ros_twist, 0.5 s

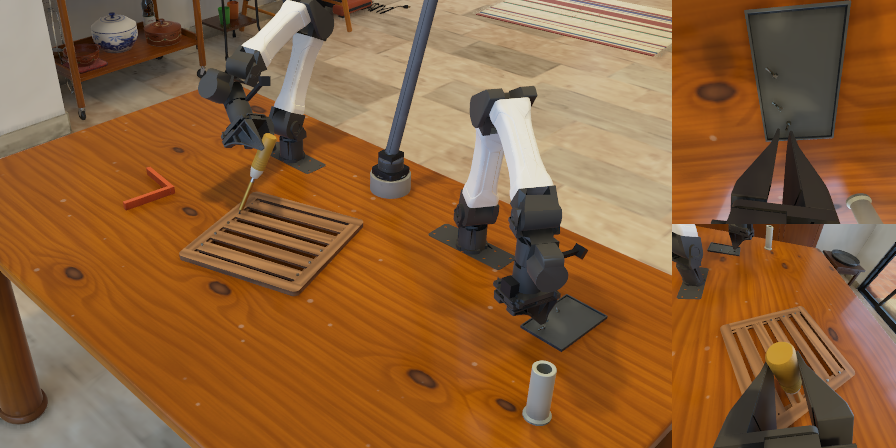R 286 -115 183, 28 80 -54, 93 -8 37, 31. L 197 571 32, 0 -1 -100, 32 95 -1, 12. Camera 1321 1198 1026, -58 -61 -54, -72 69 -2

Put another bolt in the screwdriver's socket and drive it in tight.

right_twist: {linear: {x: 0.000, y: 0.001, z: 0.000}, angular: {x: 0.00, y: 0.00, z: 0.00}}
right_gripper: {position: 0.021}
left_twist: {linear: {x: 0.002, y: 0.003, z: 0.001}, angular: {x: 0.00, y: 0.00, z: -0.06}}
left_gripper: {position: 0.012}
